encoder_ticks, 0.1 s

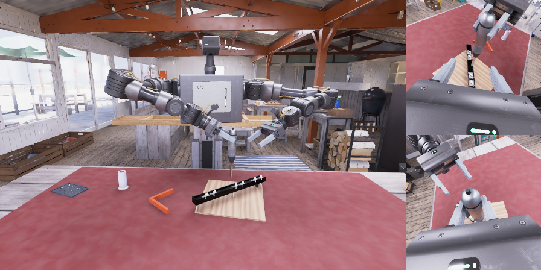R joints 99 29 -115 127 -8 -21 -85, 458 42 285, 24 84 -49, 96 -27 0, 35. L joints 79 65 -92 131 -24 2 -105, 441 151 262, 22 -84 -49, -97 -26 0, 78. Torso joints 746. Base. Camera 1359 -188 527, -96 11 -24, 11 99 0
3172,2377,740,3487,1962,1810,1082,35,2942,2786,1003,3538,1770,2076,852,78,746,0,0,2048

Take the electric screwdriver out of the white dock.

3171,2316,738,3453,1974,1796,1099,25,2933,2771,1001,3534,1779,2060,852,83,746,0,0,2048
